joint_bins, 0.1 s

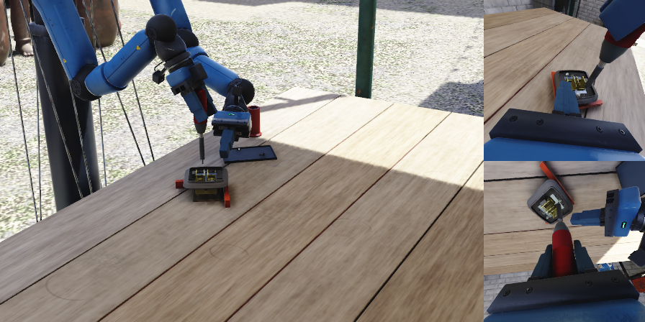R joints 2 17 112 5 -99 -7, 602 -219 205, 49 6 -87, -12 99 0, 38. L joints -23 28 56 63 -48 104, 623 -177 96, 31 -86 -41, -94 -34 0, 0. Torso joints 660. Base. Camera 1514 -1474 740, -50 77 -39, 84 54 -2

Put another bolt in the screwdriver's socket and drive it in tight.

128 126 128 128 130 128 76 123 134 118 132 129 123 1 128 128 128 128
